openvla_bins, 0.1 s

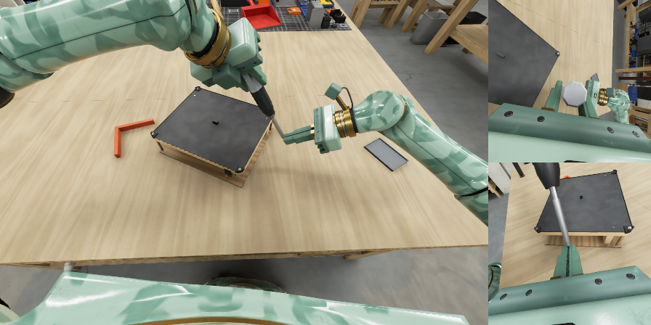R 120 -64 504, -80 19 56, 17 -83 53, 2. L 18 -165 385, 52 6 85, 85 -14 -51, 28. Base. Camera 1275, 0 -55 -84

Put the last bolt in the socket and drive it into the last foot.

128 129 128 128 128 128 40 128 128 128 128 128 128 0 128 128 128
